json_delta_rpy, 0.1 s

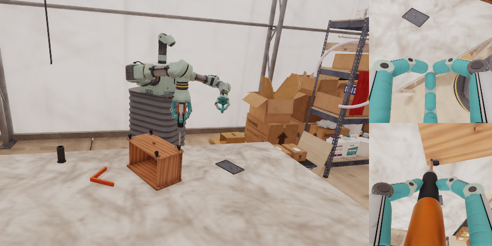R 510 -519 341, 3 0 -100, -49 87 -1, 22, tips 0 -21 144, 16 9 143, -14 9 143. L 465 147 236, 27 -76 -59, -77 -54 34, 10, tips 0 13 132, 11 -7 133, -11 -7 133. Base. Camera 1089 -1525 705, -46 83 -31, 86 50 6

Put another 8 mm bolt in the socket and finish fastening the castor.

{"right": {"grip": 0.05, "index": {"index_x": -1.1, "index_y": 0.8, "index_z": 1.0}}}
